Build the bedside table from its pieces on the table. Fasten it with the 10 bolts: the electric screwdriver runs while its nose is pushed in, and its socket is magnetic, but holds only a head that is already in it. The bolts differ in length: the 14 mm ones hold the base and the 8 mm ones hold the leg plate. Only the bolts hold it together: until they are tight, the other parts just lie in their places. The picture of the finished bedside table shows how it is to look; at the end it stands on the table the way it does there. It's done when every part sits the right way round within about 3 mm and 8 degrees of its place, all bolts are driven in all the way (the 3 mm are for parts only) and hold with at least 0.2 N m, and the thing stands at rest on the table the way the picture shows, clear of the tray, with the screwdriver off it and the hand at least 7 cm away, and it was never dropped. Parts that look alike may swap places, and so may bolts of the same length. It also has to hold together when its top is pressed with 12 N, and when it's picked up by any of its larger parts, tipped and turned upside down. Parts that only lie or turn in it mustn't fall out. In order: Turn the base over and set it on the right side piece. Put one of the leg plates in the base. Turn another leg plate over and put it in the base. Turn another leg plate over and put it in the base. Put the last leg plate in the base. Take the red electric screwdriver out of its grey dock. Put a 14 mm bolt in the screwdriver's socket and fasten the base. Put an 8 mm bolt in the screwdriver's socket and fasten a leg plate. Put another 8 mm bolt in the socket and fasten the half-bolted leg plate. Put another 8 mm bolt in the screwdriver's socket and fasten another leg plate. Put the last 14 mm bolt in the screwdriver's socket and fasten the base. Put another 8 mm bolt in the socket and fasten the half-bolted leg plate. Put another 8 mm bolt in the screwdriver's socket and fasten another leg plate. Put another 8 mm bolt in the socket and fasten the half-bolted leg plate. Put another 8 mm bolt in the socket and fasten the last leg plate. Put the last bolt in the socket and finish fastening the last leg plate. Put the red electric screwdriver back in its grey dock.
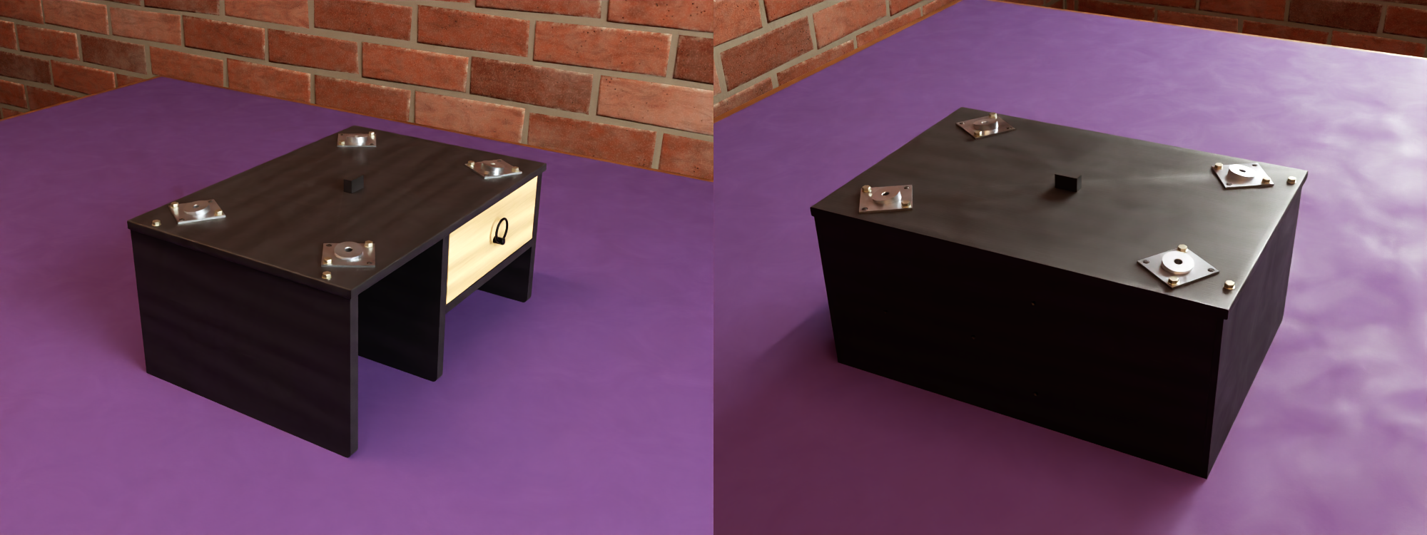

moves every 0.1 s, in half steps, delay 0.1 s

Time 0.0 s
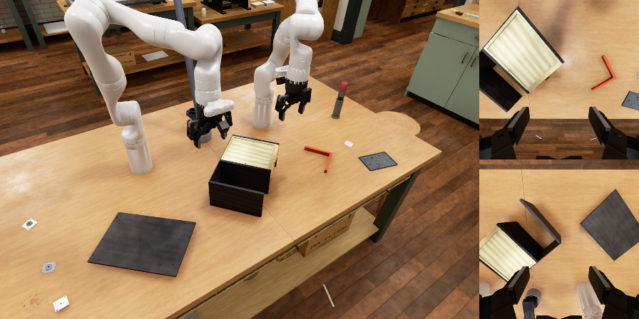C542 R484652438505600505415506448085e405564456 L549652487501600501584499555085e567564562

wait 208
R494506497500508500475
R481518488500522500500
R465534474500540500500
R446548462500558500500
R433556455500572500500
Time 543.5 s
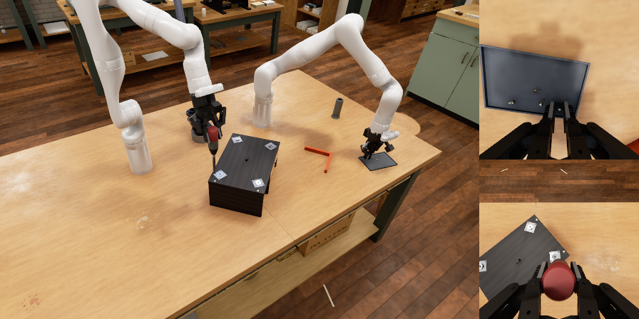C542 R485655448528592471416508446036e392557497 L658725512498600499411498455012e606595543

R500504500 L500502500500500500488
R500506500
R500508500
hold
hold
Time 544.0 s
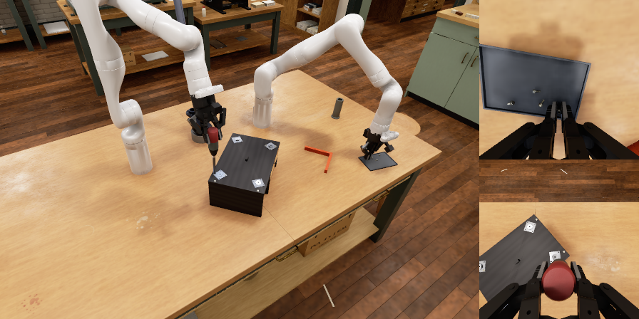C542 R485655448528592471416508446036e393557497 L658725512498600499411498455006e606595543

L499496498
L499492498
L501488497
R498508501 L502488499
L502490496
L503496494
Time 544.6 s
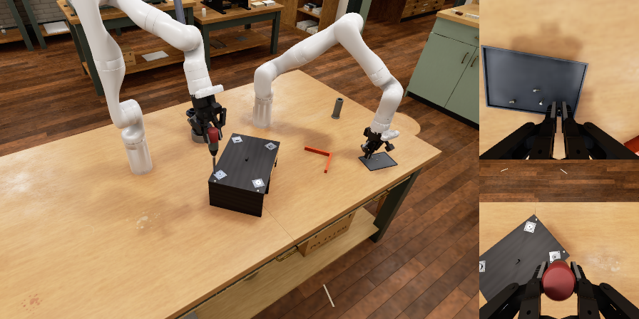C542 R485655448528592471416508446036e393557497 L658723511499600499411498455006e605594543

R500506500 L504502491
L503504489
L504504491
L504504491
L503506494
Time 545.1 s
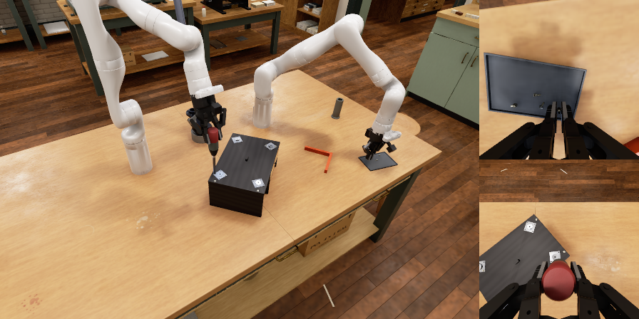C542 R485655448528592471416508446036e393557496 L659723509498600499411498455006e606595542

L502508495
L502510499
R500508500 L500510500
L500504500500500500514
L498500501500500500505
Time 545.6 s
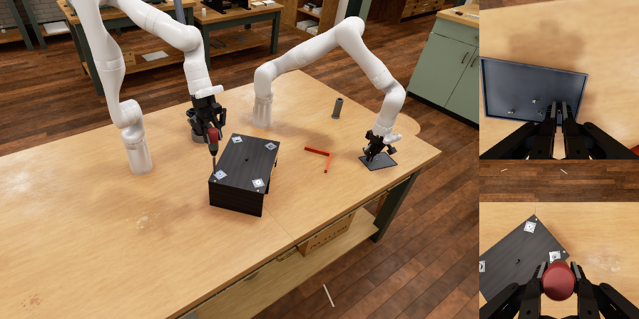C542 R485656448527592471416508446036e393557496 L659725508498600499411498455006e606597541

R498508501
hold
hold
hold
hold
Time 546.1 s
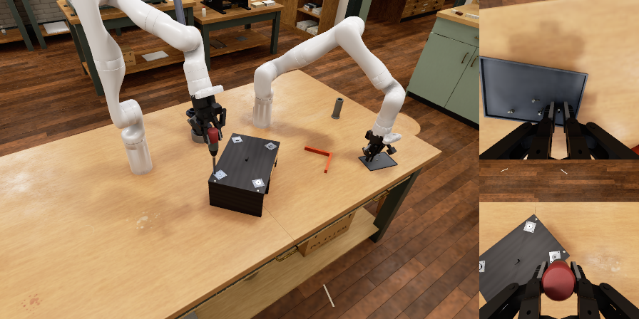C542 R485656448528592471416508446036e393557497 L659725508498600499411498455011e606596541

L500498500
L500492500
R500508500 L500488500
L502488499
L500490500
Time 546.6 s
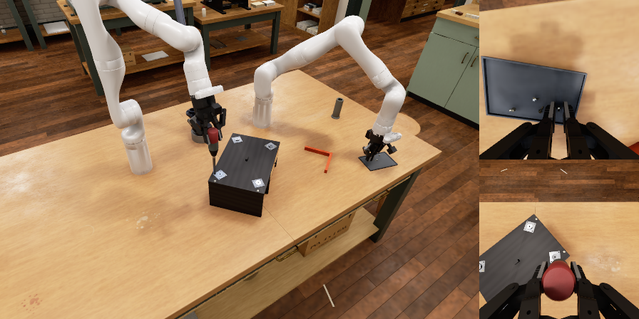C542 R485656448528592471416508446036e393557496 L659724508498600499411498455011e606596541

L499488503
L498488505
L497490506
L497492506
L497492506
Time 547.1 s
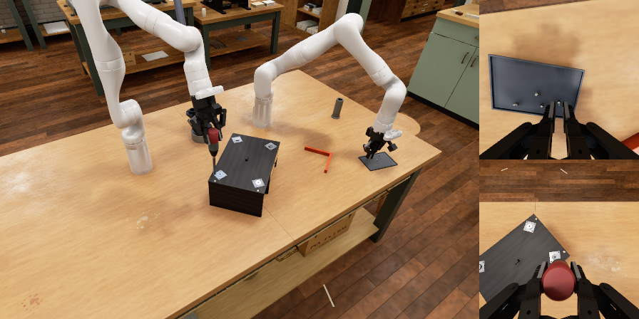C542 R485656448527592471416508446036e393557496 L659721509499600499411498455011e604593543

L498492508
L498492508
R498508501 L495492507
L493494508
L497494506
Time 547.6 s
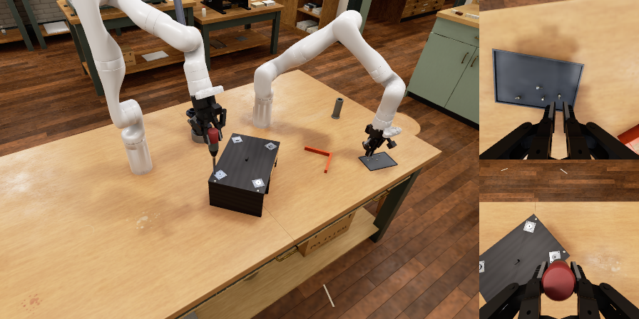C542 R485656448528592471416508446036e393557496 L657719512499600499411498455011e603591544

hold
hold
hold
R500508500
hold
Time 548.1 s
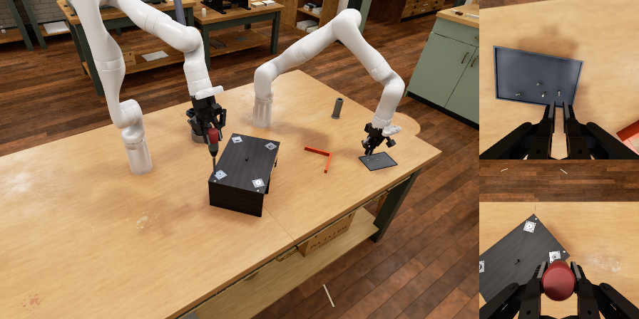C542 R485656448528592471417508445035e393557496 L657718512498600499411498455011e603591545

hold
R498508501
hold
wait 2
R499510503
hold
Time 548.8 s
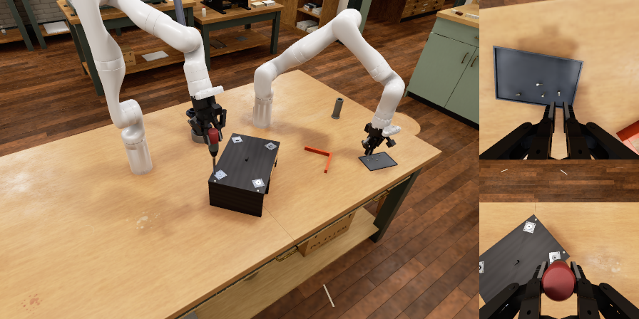C542 R485656448528592471416508446035e393557496 L657718512498600499411498455011e603591545

hold
hold
R498510501
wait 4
R499512503
hold
hold
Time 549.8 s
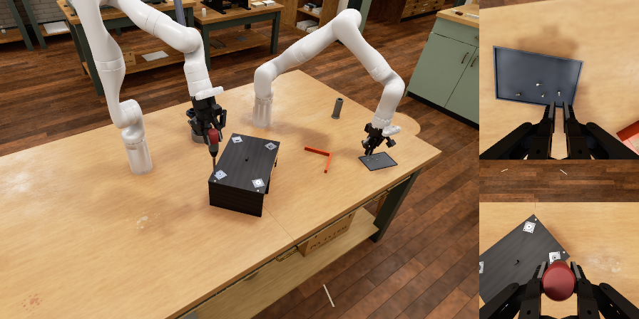C542 R485657448528592471416508446035e393557496 L657718512498600499411498455011e603591545

hold
hold
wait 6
Le513500523
hold
hold
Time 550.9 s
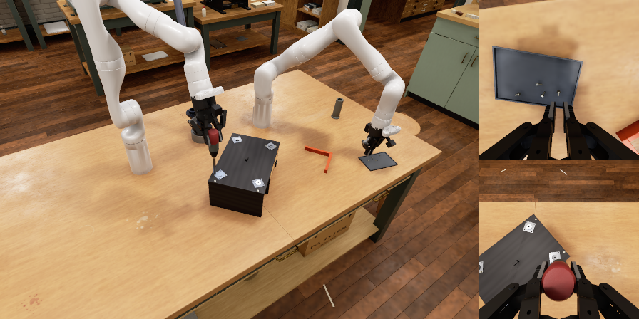C542 R485657448528592471416508446035e393557496 L657718512499600499411498455011e605591547

hold
hold
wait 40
L500504500
L500512500
L500520500
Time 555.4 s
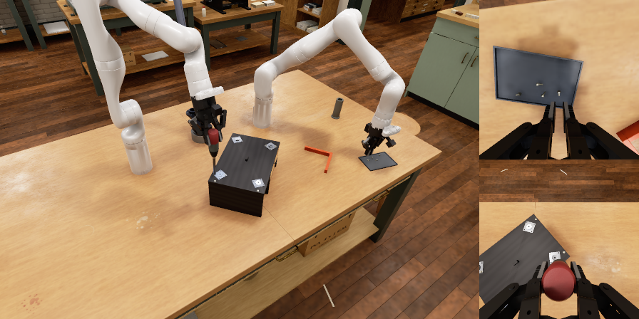C542 R485657448528592471416508446035e393557496 L657719512499600499411498455011e605592547

L500520500
L500518500
L500518500
L500518500
L500514500
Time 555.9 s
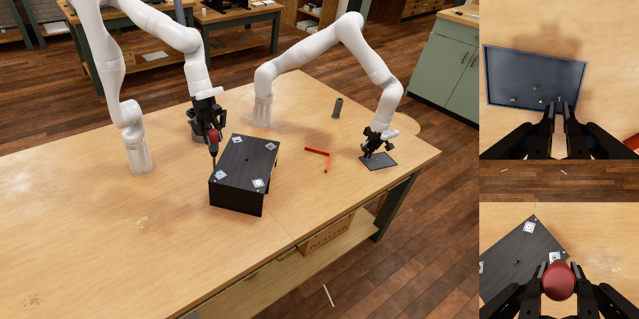C542 R485657448528592471416508446035e393557496 L657724512498600499411498455011e607594546

L500508500
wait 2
L500502500
L500502500500500500494
L500502500500500500494
L500502500500500500494
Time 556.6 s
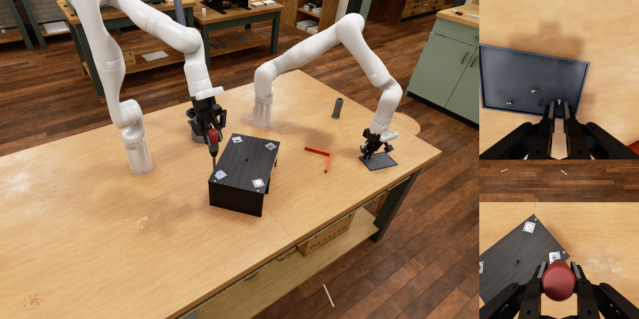C542 R485657448528592471416508446035e393557496 L658725512499600499411498455004e607595546

hold
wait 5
L500504500
hold
L500506500
hold
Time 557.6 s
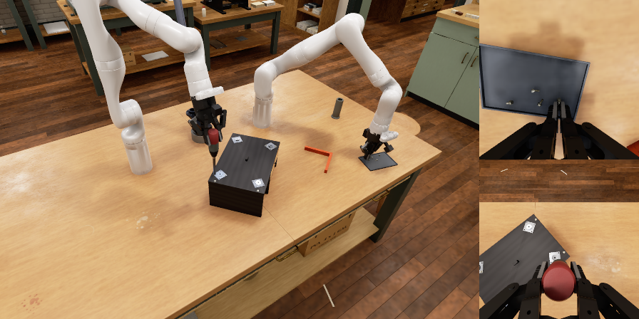C542 R485657448528592471416508446035e393557496 L658725512499600499411498455002e607595546

hold
hold
hold
hold
hold
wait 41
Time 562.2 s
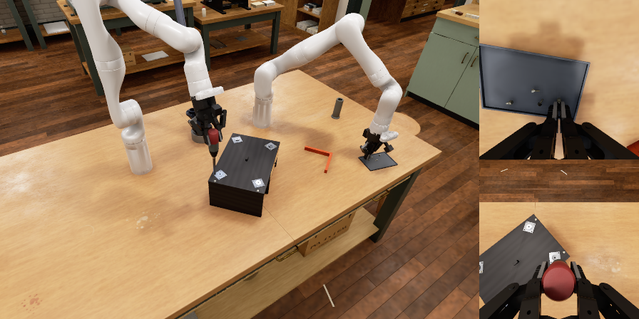C542 R485657448528592471416508446035e393557496 L658725512499600499411498455002e607595546

hold
hold
hold
hold
hold
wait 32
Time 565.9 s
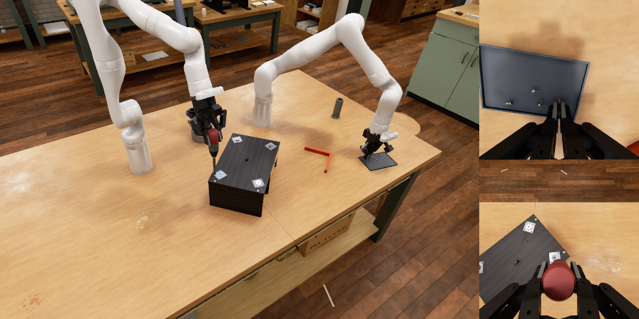C542 R485657448528592471416508446035e393557496 L658725512499600499411498455002e607595546

hold
hold
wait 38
R497504502 L500494500
R497494502 L499476498
R497482502 L493446495499504503500
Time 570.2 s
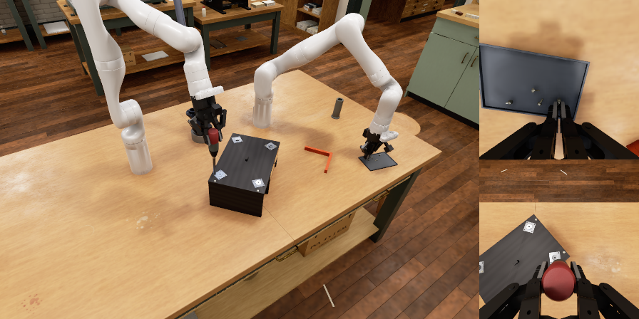C542 R485656448528592471416508446035e393557497 L657722512498600499411498455002e607594546

R498470501 L485424490498510505500
R510446506 L465426483498522513500
R524436510 L444438474498536522500
R550444520 L424454467499548531500
R579464529 L415468463496556534500
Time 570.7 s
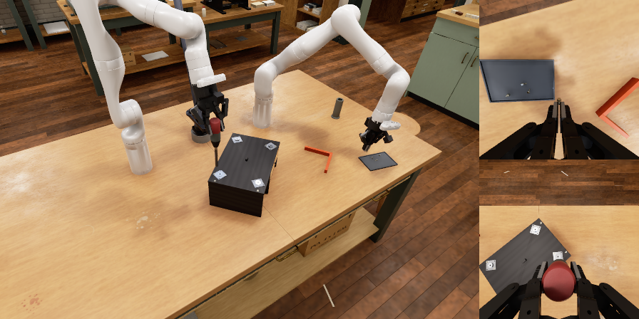C542 R492643451528592472416508446035e394557496 L643706505481598500403481484002e603588551

R598482534498500501500 L409480462497560536500
R605484535 L406484459498560538500
R603486536 L405482457494558538500
R602488539 L405482457489556541500
R601490540 L406480456481554543500
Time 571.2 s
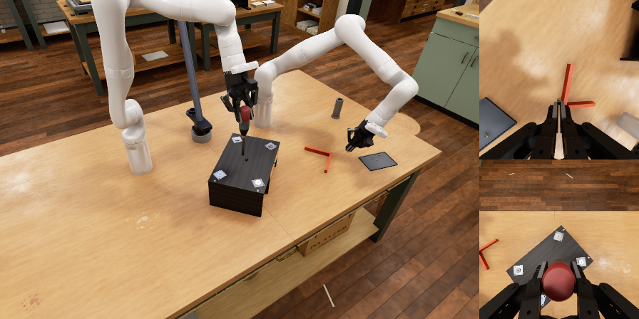C542 R519639461527592471416508446035e418560479 L618701493453587511420452536002e609597545

R600490538 L405478455476550543500
R599490536 L409478457475548544500
R597492533498500497500 L407480458473548545500
R576504524 L408482460473548545500
R542522513 L407480461473546545500
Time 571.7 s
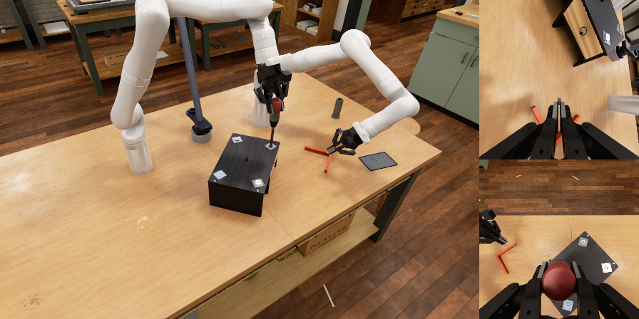C542 R542639470528591470416508446035e445569477 L593694482429568519467444576002e615611537

R518526504 L406482459468542546500
L406486459462534547500
L405484457459528549500
L404480460457526550500
L405480462458526547500
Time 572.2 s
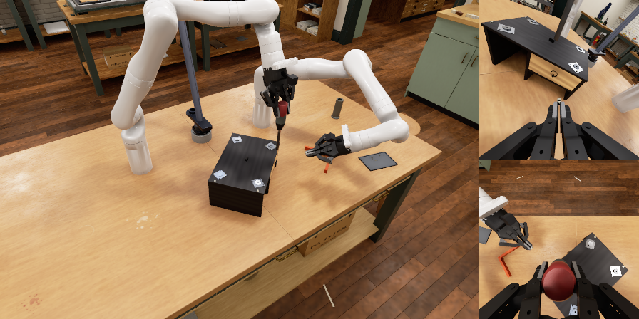C542 R543642470528591470416508446035e446570477 L571689473413544522508468594002e619628529

L407480465461524545500
L412486474469520538500
L420496485478514526500
L432504497487508514500
L447508504495502507500
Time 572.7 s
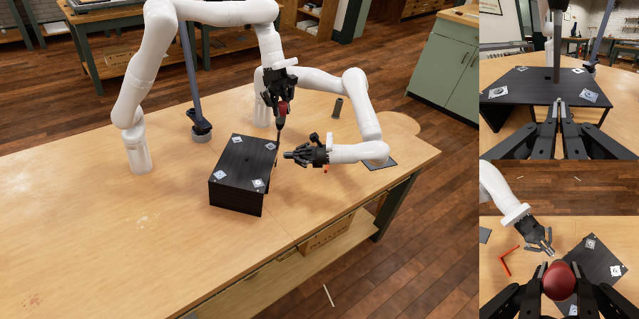C542 R543642470528591470416508446035e446570477 L550686468408525529529499596002e617640521

L472506507
hold
hold
L502502499
hold
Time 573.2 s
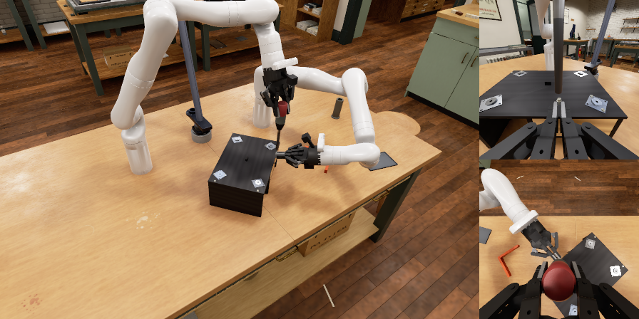C542 R543642470528591470416508446035e446570477 L546687469407524528529499596002e617640521

hold
hold
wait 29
R498512501 L500510500
R498530501 L500524500
R497542499 L498532501
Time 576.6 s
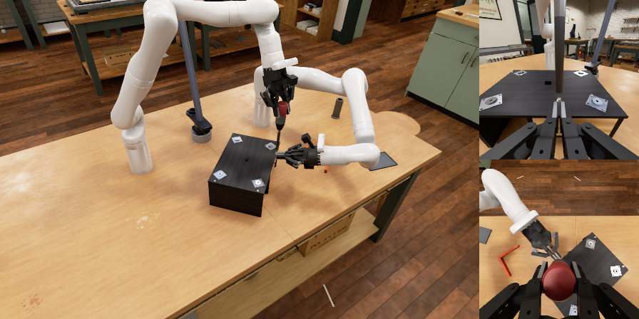C542 R543644470528591471416509446035e446570477 L546689469407524528529499596002e618642521

R497540499 L498530501
R498534501 L500524500
R500526500 L502518499
R500516500 L500508500
R500508500
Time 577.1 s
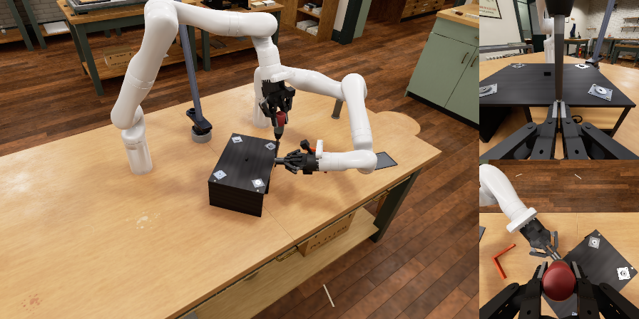C542 R543653470528591470416508446035e447571476 L546695469407524528529499596002e618645520

R501506502 L500500500
R500508500
R500512500
R500512500
R500512500
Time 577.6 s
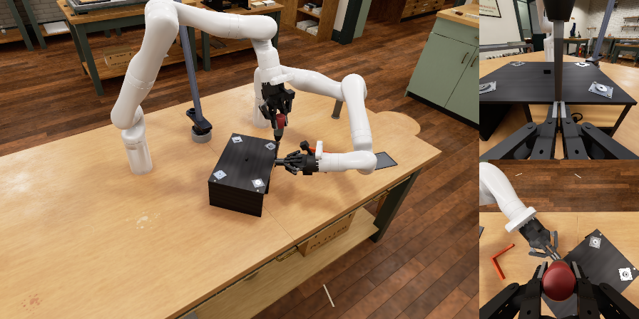C542 R543655470528591470416508446035e447571476 L546696469407524528529499596002e618646520

hold
L498494501500502504500
R500508500 L498496501502502512500
L498498501505500518500
R502510499 L498500501506500519500
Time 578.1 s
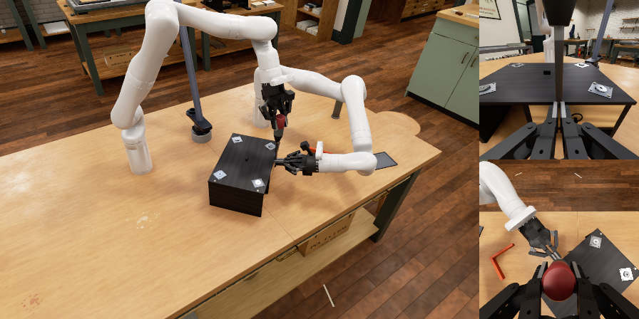C542 R543656470528591471416508446035e447571476 L546696469406518529529499596002e618650519

R502510496 L497498499505500520500
L497498499505500518500
L498498501504500511500
R501506497 L498496501501500506500
R502502499
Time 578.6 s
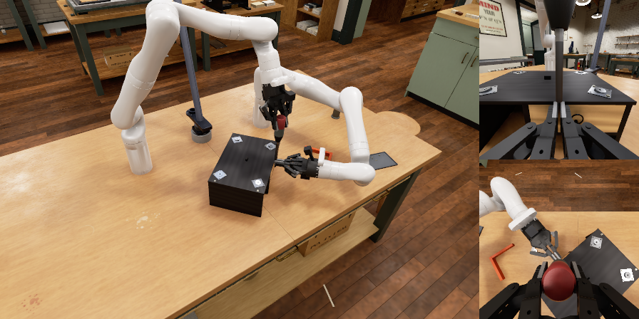C542 R544656470528591471417508446035e448571476 L546697469405506529529500596002e618659518

R500496500
R498496501498500501500
hold
R499500498 L500500500
hold
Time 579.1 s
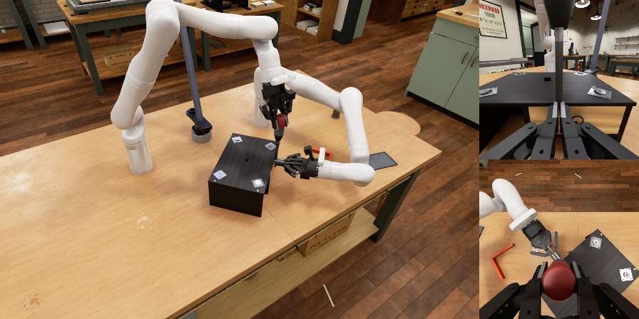C542 R544655470528591471417508445035e448571476 L546696469405506529529500596002e618659518

hold
Re500498509 Le505510504
hold
hold
hold
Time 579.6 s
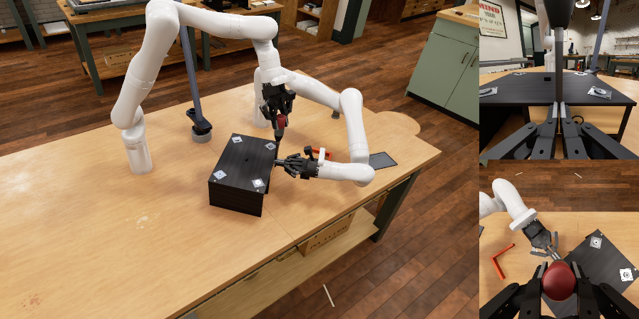C542 R544655470528591471417508445035e447571477 L546697468405506529529500596002e618660519

L500500500
hold
hold
hold
hold
hold
hold
hold
hold
hold
hold
hold
R500498500
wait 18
L500500500500500500512
hold
hold
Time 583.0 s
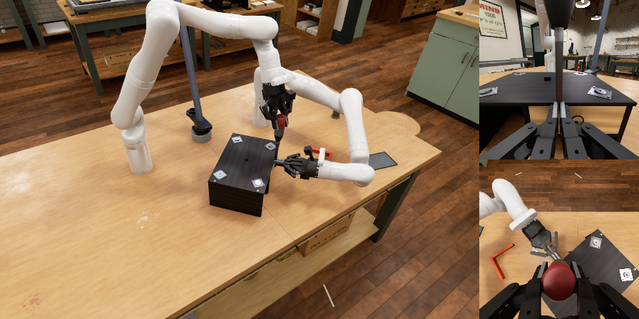C542 R543655470528591470416508446035e448571477 L546697468405505529529500596018e618660519

hold
R501494502 L506500499500496500500
R502482499 L526498492500486500500
R499470503 L550498488502476499500
R485464511 L574502488503468494500
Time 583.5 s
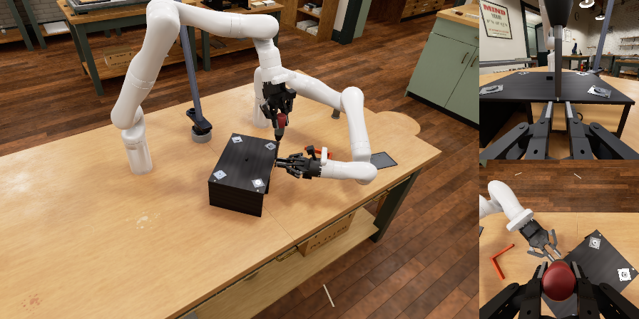C542 R543651470528591471416508446035e447571477 L554696467402506518518499598018e622659524

R467468523 L588506496507466487500
R443478541 L599506513512470477500
R423488555 L599508529518478471500
R413492561 L600510538521484465500
R412492559 L599512541525486463494
